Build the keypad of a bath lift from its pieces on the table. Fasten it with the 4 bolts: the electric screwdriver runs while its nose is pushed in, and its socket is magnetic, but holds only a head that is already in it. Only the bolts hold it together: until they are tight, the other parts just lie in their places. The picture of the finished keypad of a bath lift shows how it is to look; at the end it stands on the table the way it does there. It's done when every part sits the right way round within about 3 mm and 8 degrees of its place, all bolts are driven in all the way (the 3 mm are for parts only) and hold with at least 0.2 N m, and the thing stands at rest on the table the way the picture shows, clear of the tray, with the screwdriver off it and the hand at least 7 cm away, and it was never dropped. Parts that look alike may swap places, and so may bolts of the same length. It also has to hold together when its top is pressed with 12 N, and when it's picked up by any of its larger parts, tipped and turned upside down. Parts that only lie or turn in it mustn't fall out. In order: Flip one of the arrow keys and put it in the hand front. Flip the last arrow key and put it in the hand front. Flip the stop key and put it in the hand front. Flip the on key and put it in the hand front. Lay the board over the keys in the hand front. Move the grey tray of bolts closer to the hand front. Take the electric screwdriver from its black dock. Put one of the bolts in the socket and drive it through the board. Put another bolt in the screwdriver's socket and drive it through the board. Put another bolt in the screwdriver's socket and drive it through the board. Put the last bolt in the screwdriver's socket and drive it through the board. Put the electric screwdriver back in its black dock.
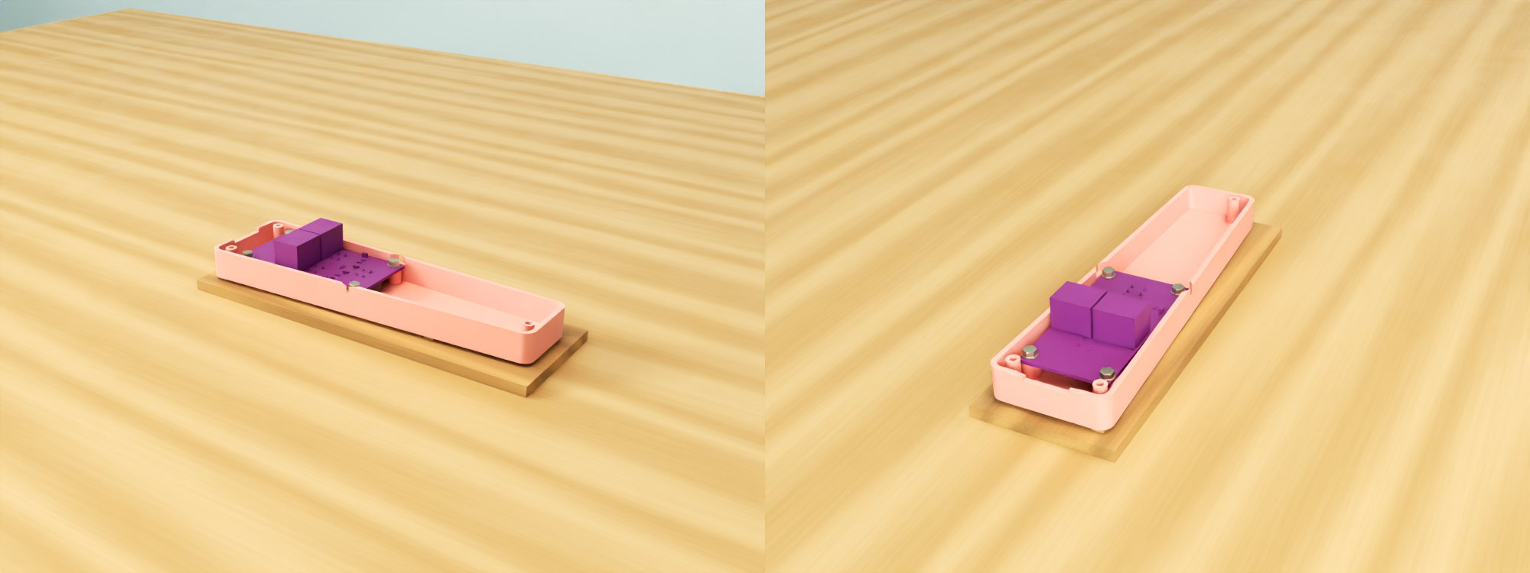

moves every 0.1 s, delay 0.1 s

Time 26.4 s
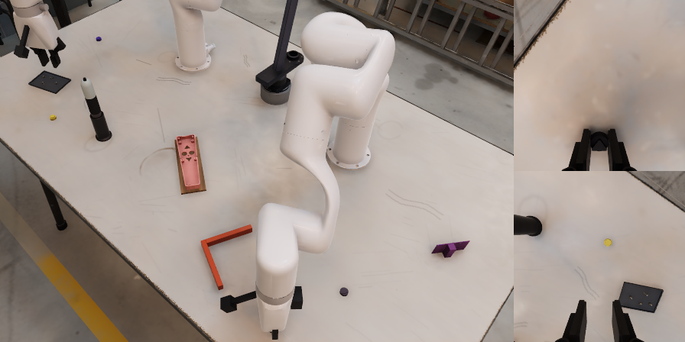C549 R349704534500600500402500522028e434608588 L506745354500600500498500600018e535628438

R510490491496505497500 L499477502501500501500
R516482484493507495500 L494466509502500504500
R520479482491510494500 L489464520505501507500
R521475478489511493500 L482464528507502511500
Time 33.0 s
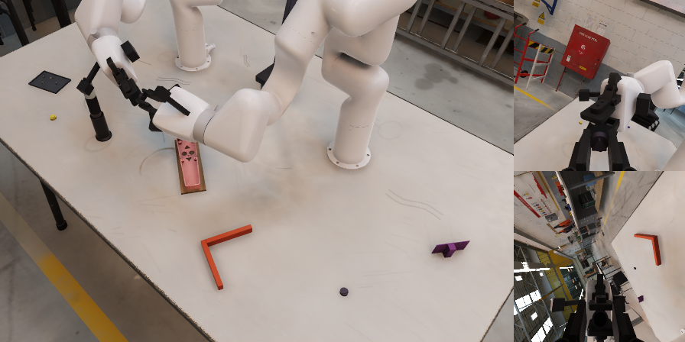C549 R427673459549522415523590536028e438607591 L435673456416500554549457576018e554608472

hold
R502500499
hold
hold
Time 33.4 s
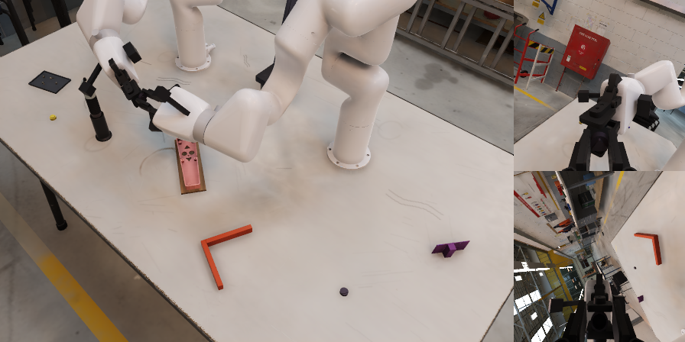C549 R428674458549522415523590536028e439607590 L435673456416500554549457576018e554608472

R500500500500500500484
hold
hold
hold
hold
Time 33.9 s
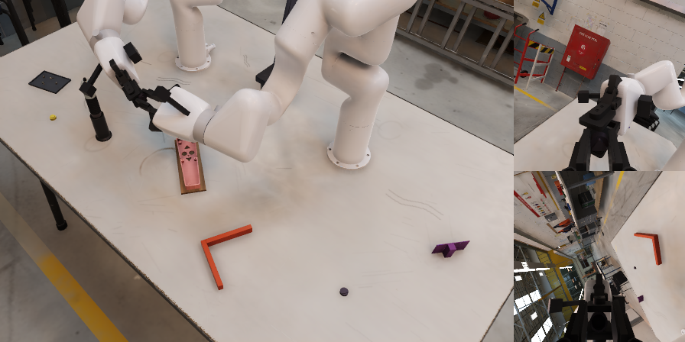C549 R429674458549522416523590536022e439607590 L435673456416500554549457576018e554608472

hold
hold
hold
R500500500500500500490
L500500500
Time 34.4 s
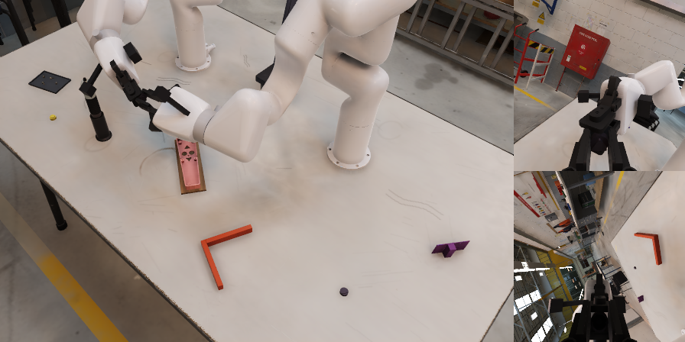C549 R429674458549522415523590536019e439607590 L435673456416500554549457576018e554608472

hold
hold
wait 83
L500500500500500500515
L500500500500500500509
